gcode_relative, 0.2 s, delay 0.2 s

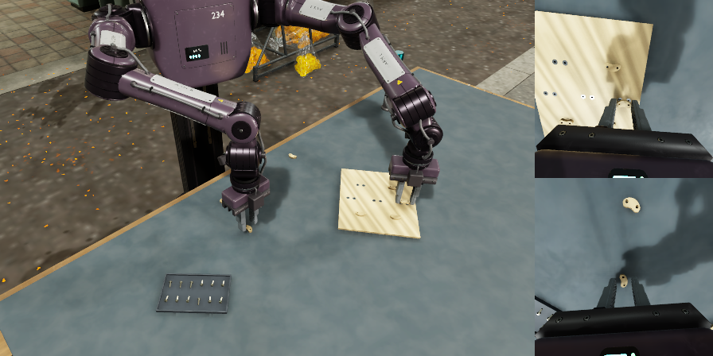R 538 -64 24, 0 0 -100, -31 95 0, 26. L 642 341 29, 0 0 -100, 56 83 0, 26. Base. Camera 1227 -329 772, -70 33 -64, 43 90 -1

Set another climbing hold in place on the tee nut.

T2 G91 G1 X-1.4 Y1.7 Z-3.8 A0.0 B0.0 C0.0 S23.4
